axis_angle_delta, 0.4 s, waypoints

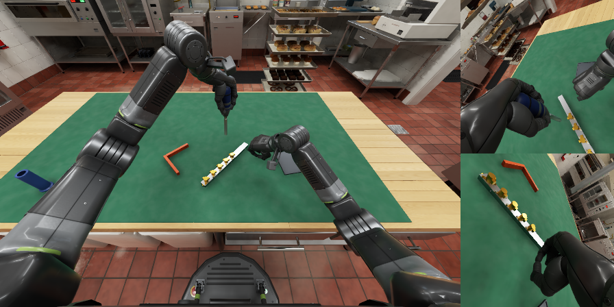R 532 -122 69, 20 -12 -97, 57 82 2, 0, tips 18 40 105, 19 54 107, 7 45 65, -10 42 58, -22 41 53. L 562 15 295, -2 -1 -100, -79 61 1, 23, tips 23 -26 124, 25 -64 125, 6 -64 124, -10 -43 56, -22 -42 50. Base. Head 0 46. Camera 107 -1 588, 65 0 -76, 0 -100 0

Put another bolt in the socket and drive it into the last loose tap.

right position: -0.7 3.5 5.1; rotation: -0.62 -0.78 -0.07 25.0; thumb: 0.0 0.1 0.0; index: 0.0 -0.2 -0.1; middle: 0.0 0.0 -0.1; ring: 0.0 0.0 -0.1; little: 0.0 0.0 0.0
left position: 0.0 0.0 0.1; gripper: 0.8; thumb: -0.1 -3.3 -1.3; index: -0.3 1.3 -0.5; middle: -0.1 1.7 -0.9; ring: 0.0 0.0 0.0; little: 0.0 0.0 0.0
base: 0.0 0.0 0.0
